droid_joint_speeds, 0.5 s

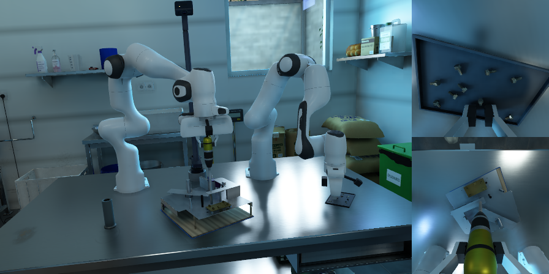R joints 13 8 30 113 -5 60 44, 500 23 313, 2 1 -100, 0 -100 -1, 34. L joints -48 25 13 146 -30 11 -123, 438 573 18, 0 0 -100, 90 -43 0, 11. Camera 1630 -83 572, -98 9 -20, 10 99 -6

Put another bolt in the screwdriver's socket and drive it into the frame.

[0.00, 0.00, 0.00, 0.00, 0.00, 0.00, 0.00, 0.69, 0.01, 0.01, -0.01, 0.00, -0.01, -0.01, 0.01, 0.95]
